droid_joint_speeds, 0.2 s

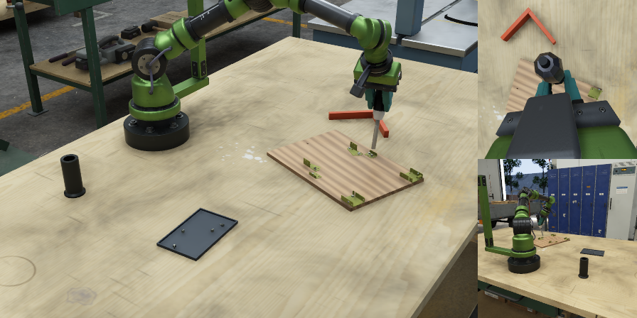R joints -38 56 -52 63 33 105 -143, 514 222 901, -7 44 -89, 99 16 0, 28. Camera 1064 -1059 1503, -53 70 -48, 80 59 -2

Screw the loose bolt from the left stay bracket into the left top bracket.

[-0.02, 0.04, -0.06, 0.03, 0.06, 0.01, -0.06, 1.00]
